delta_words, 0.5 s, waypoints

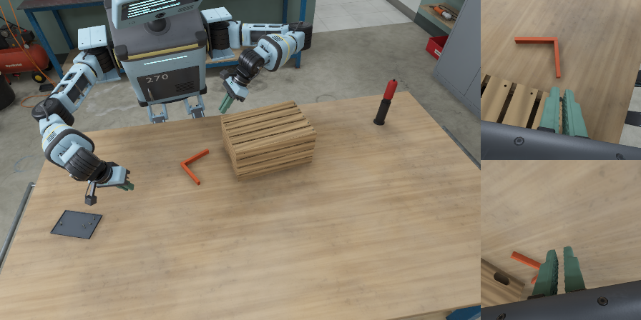R -412 801 647, 24 92 33, -97 21 11, 10. L -100 726 955, -55 81 -23, -38 0 92, 6. Base. Camera 931, -3 73 69, 100 4 0

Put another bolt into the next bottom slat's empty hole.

R left 92 down 38 near 43 tipnear 13 ccw 26 tipleft 3 open 1 L down 13 away 1 tipaway 0 close 6 B500500500
